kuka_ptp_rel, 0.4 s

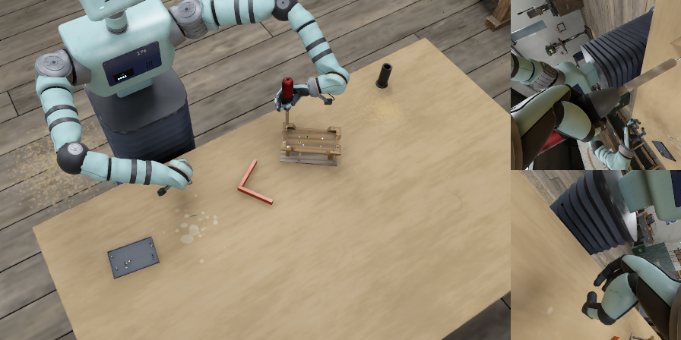R joints 91 34 -91 81 -72 80 37, 437 5 83, 10 25 -96, -97 24 -4, 5, tips 14 27 90, 15 52 92, 5 36 62. L joints 94 84 -113 72 -50 129 -67, 443 349 232, 24 -88 -40, 97 26 0, 0, tips 12 -34 102, 17 -39 103, 4 -35 101. Torso joints 215. Base. Camera 1260 -231 1492, -44 27 -86, 51 86 0

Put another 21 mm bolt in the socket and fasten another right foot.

R: PTP_REL {A1 0.00, A2 0.03, A3 0.00, A4 0.06, A5 -0.01, A6 -0.03, A7 0.05}
R: GRIP(5.0)
L: PTP_REL {A1 -0.89, A2 -0.94, A3 0.17, A4 -1.19, A5 0.03, A6 1.97, A7 -1.35}
